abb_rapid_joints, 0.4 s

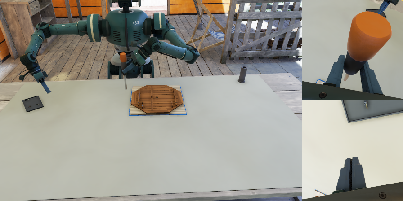R joints -1 91 -13 92 -66 65 -128, 401 -475 84, 20 37 -91, -82 -44 -36, 2. L joints 63 34 -52 108 -91 66 -17, 464 -5 240, 14 -78 -61, -98 -17 0, 29. Torso joints 332. Base. Camera 1610 95 793, -83 3 -55, 5 100 -1
T_ROB_R: MoveAbsJ [-1.3,91.1,-13.1,91.7,-65.6,64.7,-127.6], vmax, fine, tool0;
T_ROB_R: g_MoveTo 1.7;
T_ROB_L: MoveAbsJ [62.8,33.9,-51.7,107.7,-91.4,66.1,-17.1], vmax, fine, tool0;
T_ROB_L: g_MoveTo 29.0;
Set_torso [332.3];
Set_base [0.0,0.0,0.0];

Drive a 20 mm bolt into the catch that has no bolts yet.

T_ROB_R: MoveAbsJ [-0.7,91.2,-17.4,100.5,-49.5,55.8,-124.6], vmax, fine, tool0;
T_ROB_R: g_MoveTo 0.0;
T_ROB_L: MoveAbsJ [67.1,26.8,-55.0,111.5,-98.0,66.2,-4.4], vmax, fine, tool0;
T_ROB_L: g_MoveTo 0.1;
